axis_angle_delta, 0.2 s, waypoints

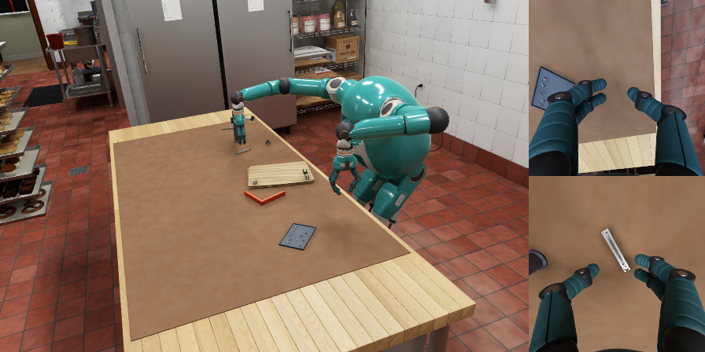R 570 -440 838, 0 0 -100, 19 98 0, 50, tips 0 -34 145, 12 33 147, -12 33 146. L 410 399 893, 0 0 -100, -96 27 0, 29, tips 0 24 145, 12 -22 146, -12 -23 146. Base. Camera 1119 1621 1669, -27 -85 -45, -94 34 -7

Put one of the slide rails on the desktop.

right position: -0.2 0.0 -1.1; rotation: 0.01 -0.01 1.00 13.9; gripper: 5.0; thumb: 0.0 0.0 0.0; index: 0.0 0.0 0.0; middle: 0.0 0.0 0.0
left position: 0.0 0.0 0.0; rotation: -0.76 0.60 0.26 0.1; thumb: 0.0 0.0 0.0; index: 0.0 -0.1 0.0; middle: 0.0 0.0 0.0
base: 0.0 0.0 0.0
